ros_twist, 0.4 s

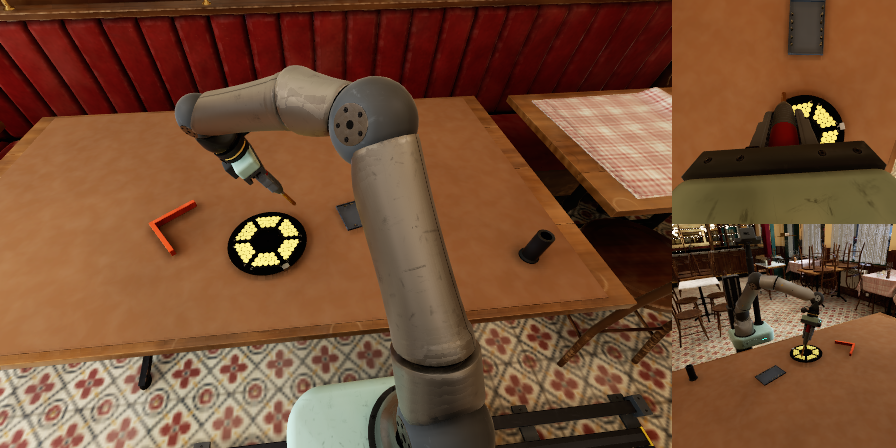R 565 237 159, 16 -41 -90, -93 -36 0, 30. Base. Camera 9 141 652, 63 -7 -77, -12 -99 0

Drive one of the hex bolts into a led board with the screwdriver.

twist: {linear: {x: 0.016, y: 0.130, z: 0.020}, angular: {x: 0.67, y: 0.24, z: -0.18}}
gripper: {position: 0.000}
cmd_vel: {linear: {x: 0.000, y: 0.000}, angular: {z: 0.000}}
